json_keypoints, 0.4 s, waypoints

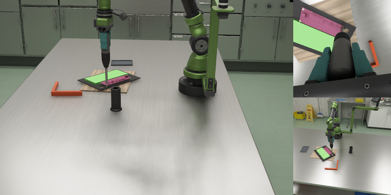R 408 10 204, 0 1 -100, 15 99 1, 37. Camera 156 1829 712, 4 -92 -38, -100 -4 1
{"arm": {"points": [407.9, 8.6, 323.6, 403.9, -18.7, 203.4, 412.6, 37.9, 203.9]}}

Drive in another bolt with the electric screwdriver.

{"arm": {"points": [407.9, 8.7, 323.6, 404.6, -14.2, 203.4, 411.9, 33.5, 203.8]}}
